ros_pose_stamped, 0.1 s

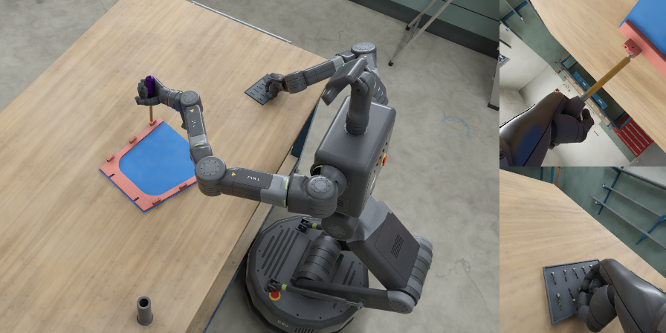R 439 -333 -2, 22 11 -97, 55 -83 3, 0, tips 18 37 105, 19 57 107, 6 44 74, -10 40 66, -22 40 59. L 785 87 167, 80 59 -10, -56 80 20, 0, tips 35 -62 103, 20 -35 71, 6 -34 71, -9 -29 68, -20 -28 67. Base. Camera -8 1180 1631, 17 -57 -80, -89 -44 12
right_pose: {position: {x: 0.4386, y: -0.3327, z: -0.0023}, orientation: {x: -0.950, y: -0.287, z: -0.122, w: 0.021}}
right_gripper: {position: 0.0000}
right_thumb: {thumb_x: 0.0177, thumb_y: 0.0366, thumb_z: 0.1049}
right_index: {index_x: 0.0188, index_y: 0.0569, index_z: 0.1074}
right_middle: {middle_x: 0.0061, middle_y: 0.0436, middle_z: 0.0743}
right_ring: {ring_x: -0.0097, ring_y: 0.0401, ring_z: 0.0661}
right_little: {little_x: -0.0216, little_y: 0.0395, little_z: 0.0592}
left_pose: {position: {x: 0.7847, y: 0.0871, z: 0.1672}, orientation: {x: -0.158, y: 0.725, z: 0.274, w: 0.611}}
left_gripper: {position: 0.0000}
left_thumb: {thumb_x: 0.0354, thumb_y: -0.0621, thumb_z: 0.1034}
left_index: {index_x: 0.0196, index_y: -0.0354, index_z: 0.0711}
left_middle: {middle_x: 0.0056, middle_y: -0.0341, middle_z: 0.0711}
left_ring: {ring_x: -0.0087, ring_y: -0.0295, ring_z: 0.0679}
left_little: {little_x: -0.0205, little_y: -0.0282, little_z: 0.0667}
base: {forward: 0.0000, left: 0.0000, turn_left: 0.000}

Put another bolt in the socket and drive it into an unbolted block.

right_pose: {position: {x: 0.4377, y: -0.3329, z: -0.0110}, orientation: {x: -0.950, y: -0.287, z: -0.119, w: 0.019}}
right_thumb: {thumb_x: 0.0187, thumb_y: 0.0446, thumb_z: 0.1019}
right_index: {index_x: 0.0198, index_y: 0.0499, index_z: 0.1035}
right_middle: {middle_x: 0.0061, middle_y: 0.0436, middle_z: 0.0715}
right_ring: {ring_x: -0.0097, ring_y: 0.0401, ring_z: 0.0632}
right_little: {little_x: -0.0205, little_y: 0.0395, little_z: 0.0572}
left_pose: {position: {x: 0.7850, y: 0.0869, z: 0.1678}, orientation: {x: -0.158, y: 0.728, z: 0.273, w: 0.609}}
left_thumb: {thumb_x: 0.0343, thumb_y: -0.0647, thumb_z: 0.1019}
left_index: {index_x: 0.0206, index_y: -0.0443, index_z: 0.0571}
left_middle: {middle_x: 0.0054, middle_y: -0.0441, middle_z: 0.0551}
left_ring: {ring_x: -0.0101, ring_y: -0.0424, ring_z: 0.0499}
left_little: {little_x: -0.0225, little_y: -0.0393, little_z: 0.0478}
base: {forward: 0.0001, left: -0.0001, turn_left: 0.000}
